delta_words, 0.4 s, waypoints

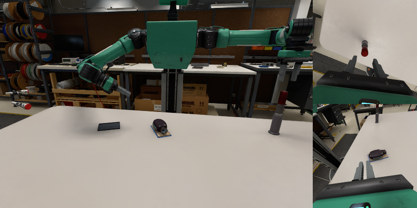R -146 227 820, 83 53 15, 18 0 -98, 10. L 590 134 743, 0 100 -1, -100 0 -9, 50. Base. Camera 1170, 0 33 95, 100 0 0

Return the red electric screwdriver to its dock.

R right 0 tipaway 0 open 1 L up 4 near 1 tipaway 0 B500500500
